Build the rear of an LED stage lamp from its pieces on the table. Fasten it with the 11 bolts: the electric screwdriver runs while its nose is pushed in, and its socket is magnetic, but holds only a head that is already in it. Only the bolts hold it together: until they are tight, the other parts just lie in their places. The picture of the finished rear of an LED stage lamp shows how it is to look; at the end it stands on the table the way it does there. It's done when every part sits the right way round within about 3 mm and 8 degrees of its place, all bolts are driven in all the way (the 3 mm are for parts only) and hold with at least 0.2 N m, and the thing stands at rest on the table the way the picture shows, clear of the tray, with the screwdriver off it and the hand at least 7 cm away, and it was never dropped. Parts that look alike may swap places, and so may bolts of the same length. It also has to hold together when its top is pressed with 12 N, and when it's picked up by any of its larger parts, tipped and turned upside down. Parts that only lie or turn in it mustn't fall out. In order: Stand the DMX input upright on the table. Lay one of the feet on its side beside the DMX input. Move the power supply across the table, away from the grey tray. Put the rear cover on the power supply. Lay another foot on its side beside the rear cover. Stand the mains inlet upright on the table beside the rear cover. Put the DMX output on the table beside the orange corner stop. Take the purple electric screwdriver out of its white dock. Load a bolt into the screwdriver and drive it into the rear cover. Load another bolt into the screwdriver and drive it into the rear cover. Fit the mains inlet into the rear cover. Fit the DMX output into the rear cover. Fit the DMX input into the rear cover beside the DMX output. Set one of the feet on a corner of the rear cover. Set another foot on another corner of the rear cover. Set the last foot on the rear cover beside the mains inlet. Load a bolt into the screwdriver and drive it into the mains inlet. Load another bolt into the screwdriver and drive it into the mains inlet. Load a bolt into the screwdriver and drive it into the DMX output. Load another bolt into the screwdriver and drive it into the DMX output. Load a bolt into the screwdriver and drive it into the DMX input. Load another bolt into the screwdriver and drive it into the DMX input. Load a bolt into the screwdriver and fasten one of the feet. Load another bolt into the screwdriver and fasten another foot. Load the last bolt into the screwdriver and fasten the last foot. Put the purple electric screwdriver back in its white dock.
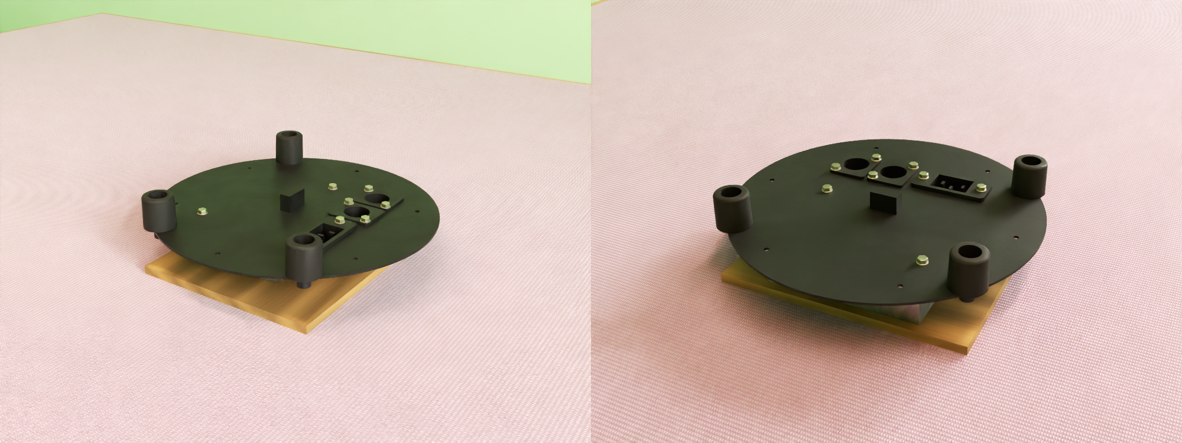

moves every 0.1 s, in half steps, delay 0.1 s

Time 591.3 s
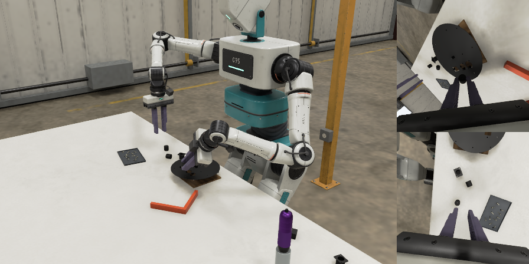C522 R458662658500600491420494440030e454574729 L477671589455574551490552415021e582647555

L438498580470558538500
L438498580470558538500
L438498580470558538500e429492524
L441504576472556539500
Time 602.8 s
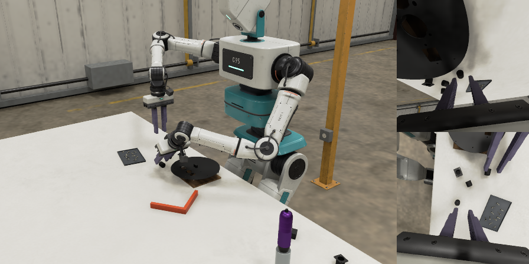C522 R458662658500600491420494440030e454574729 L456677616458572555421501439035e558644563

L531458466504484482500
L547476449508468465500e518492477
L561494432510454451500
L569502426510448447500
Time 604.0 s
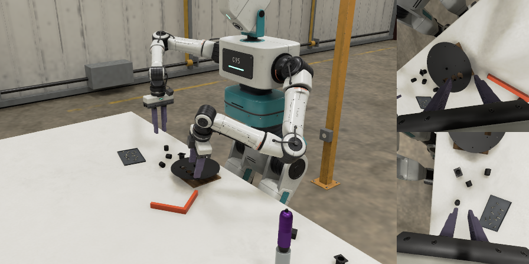C522 R458662658500600491420494440030e454574729 L497672571489594533541534416066e578631539

L572500421491434461500e543444457
L570500420488434464500e541450465
L568502422486434466500e540452470
L570502422483432469500
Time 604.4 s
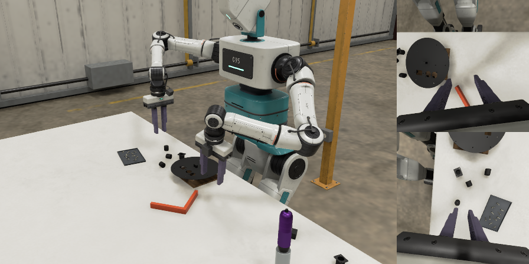C522 R458662658500600491420494440030e454574729 L516672551504598521588507453066e588619531

L572500422482432471500
L572500422480432473500
L570500420475432474500e536460486
L572498422473432477500
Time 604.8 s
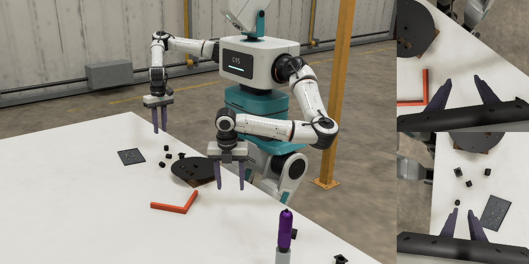C522 R458662658500600491420494440030e454574729 L531672536514598512599486498066e597612528

L573498425472432481500
L573500427471432483500
L571502426467432484500
L571502426464434485500
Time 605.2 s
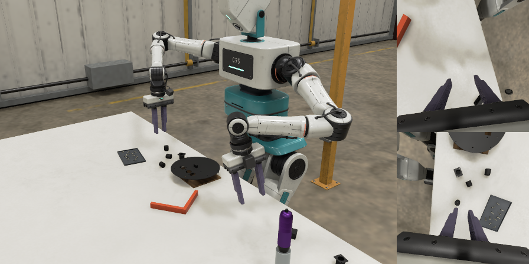C522 R458662658500600491420494440030e454574729 L550672518526597499579479558066e605606527

L569500426464434487500
L566502429461434491500
L558508438463442493500
L541518458476466496500
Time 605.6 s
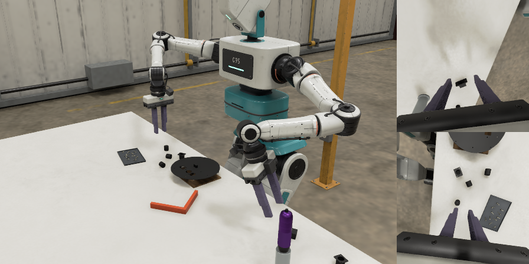C522 R458662658500600491420494440030e454574729 L564672503536592488539497592066e611603528

L521528480492488498500
L510530492
L505526497
hold
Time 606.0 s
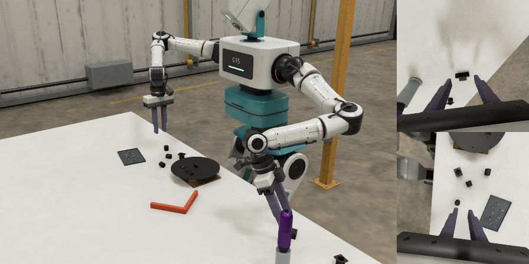C522 R458662658500600491420494440030e454574729 L567678501538592487534499594066e612604528

hold
L498500500
hold
hold
hold
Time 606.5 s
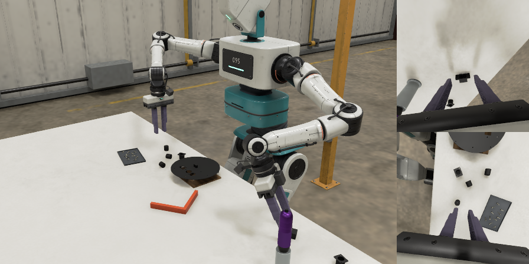C522 R458662658500600491420494440030e454574729 L567679500537592487535499594066e612604528

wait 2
L500502500
L502512499
L505524497
L507528497
L509526496
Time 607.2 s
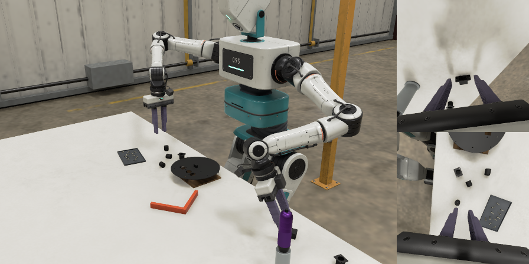C522 R458662658500600491420494440030e454574729 L568683500538592487535499594066e612605529

L508526494498502501500
L507524496
hold
hold
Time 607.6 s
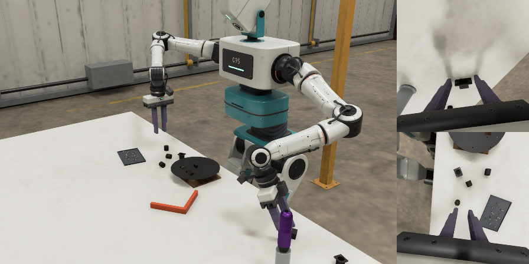C522 R458662658500600491420494440030e454574729 L570688499537592486535500594066e612606529

L500500500500500500460
L500502500500500500460
L500502500500500500460
L500500500
hold
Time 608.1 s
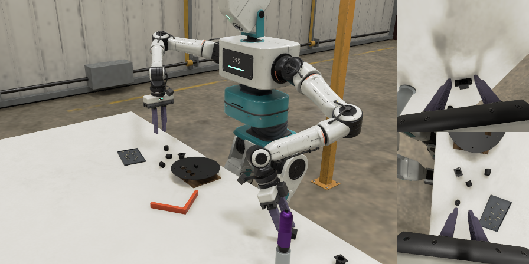C522 R458662658500600491420494440030e454574729 L570688499537592486535500594061e612606529

L500500500500500500460
L500500500500500500490
L500500500500500500490
L500500500500500500490
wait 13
L500492500
L500476500
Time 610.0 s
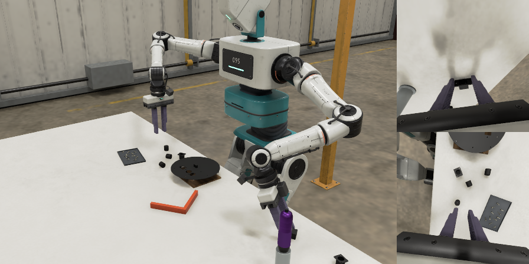C522 R458662658500600491420494440030e454574729 L570688499537592486535500594049e612606529

L498458501
L497442503
L489440510504500501500
L474452523511502505500
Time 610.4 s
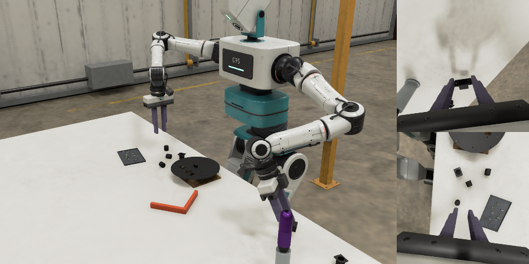C522 R458662658500600491420494440030e454574729 L568676500536592487536500593049e614602529

L454470536516504510500e485496494
L436488555522506513500
L424498568525508516500
L420502569526508519500
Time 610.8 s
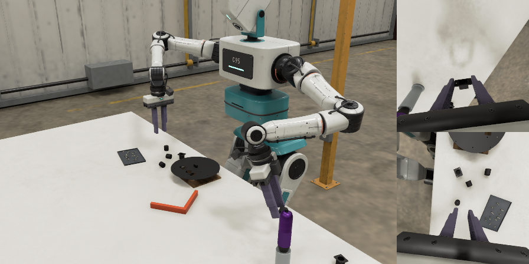C522 R458662658500600491420494440030e454574729 L555672512527596499541489591049e609604528

L418504569526508519500
L416502570524508520500
L416500570524508522500
L417502571524508522500
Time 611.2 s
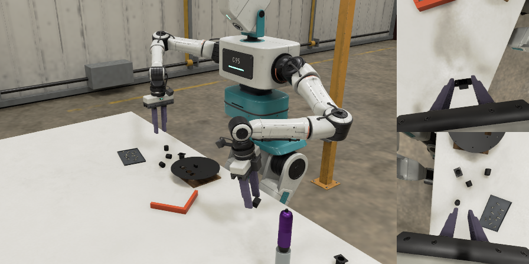C522 R458662658500600491420494440030e454574729 L537672527513598517549479585049e600610528

L418502569522508522500
L420498569522508522500
L422496570524508522500
L420496569521506524500
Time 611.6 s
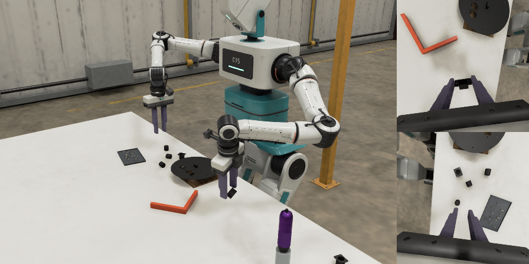C522 R458662658500600491420494440030e454574729 L518672543499594533558473577049e592616529

L418498567521506525500
L418496569521508525500
L418496567519506525500
L418496567519506525500
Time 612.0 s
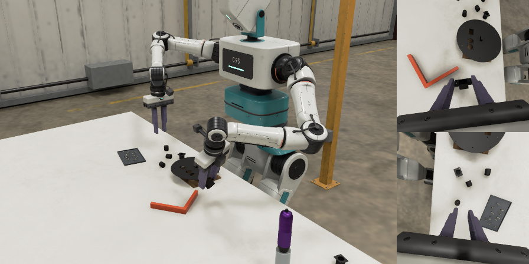C522 R458662658500600491420494440030e454574729 L500672559484586548567474570049e583622533

L418496569518506527500
L416496570518504527500
L418496569518504527500
L418494567516504528500
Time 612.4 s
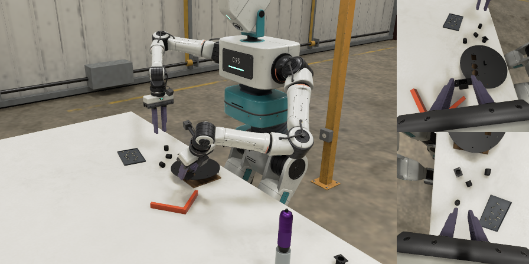C522 R458662658500600491420494440030e454574729 L483671573472576559574477564049e574629539

L419494565516504528500
L419494563516504528500
L419494563516502528500
L419494565514500528500
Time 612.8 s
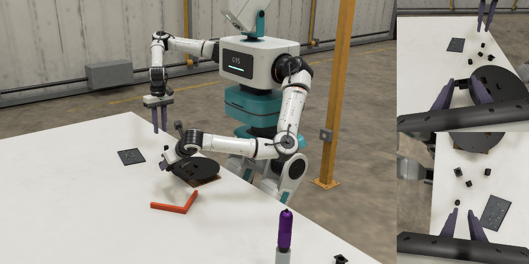C522 R458662658500600491420494440030e454574729 L463670589459558570581487558049e565636548

L428502559512500526500
L447520543509500521500
L467538525505500514500
L487554511
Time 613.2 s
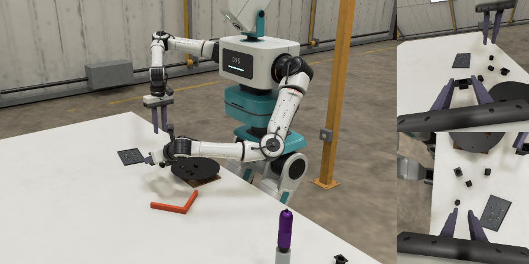C522 R458662658500600491420494440030e454574729 L451672599452546575582495556049e558640557

L497558503
L502550500500498500500
L502532500
L502516500
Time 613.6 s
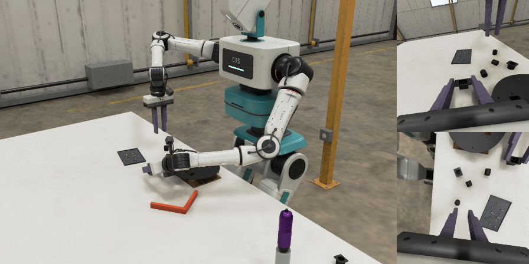C522 R458662658500600491420494440030e454574729 L450684600451545574582496557049e557642560

L502506500
hold
L500502498500500500515
L500500500500500500514
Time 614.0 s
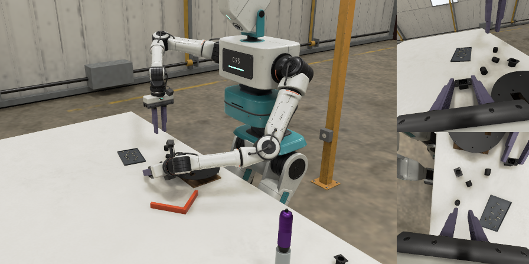C522 R458662658500600491420494440030e454574729 L450685600451545574582496557049e558643560

hold
L500500500
hold
hold
hold
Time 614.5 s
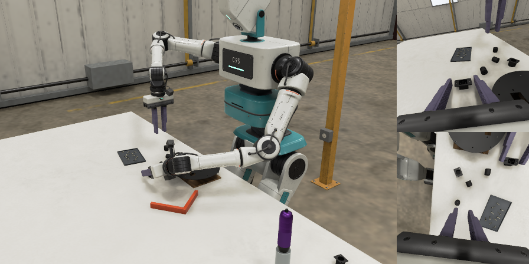C522 R458662658500600491420494440030e454574729 L450685600451545574582496557063e557643560

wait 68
L500498498
L503484495e502500499
L507466487
L513454478
L521448470498502500484
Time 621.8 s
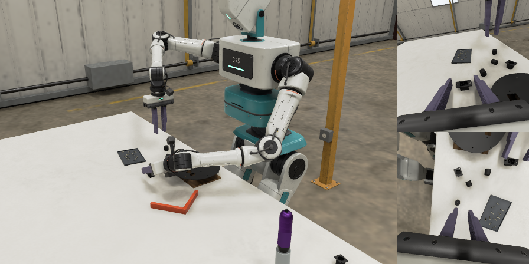C522 R458662658500600491420494440030e454574729 L452678597450545574582496557063e560642558

L539458458491506504500
L556476445482510508500
L570490438475514509500
L575496436473516508500
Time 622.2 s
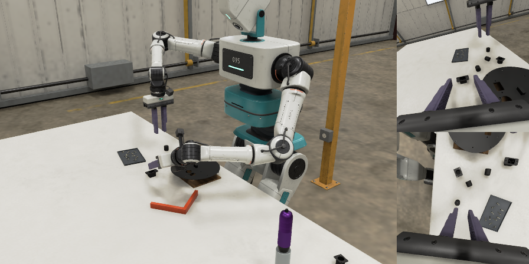C522 R458662658500600491420494440030e454574729 L463672585453553571585507552048e570638548

L577498434475518509500e558484464
L577498434475518509500
L577498436475518509500
L577496434475518509500
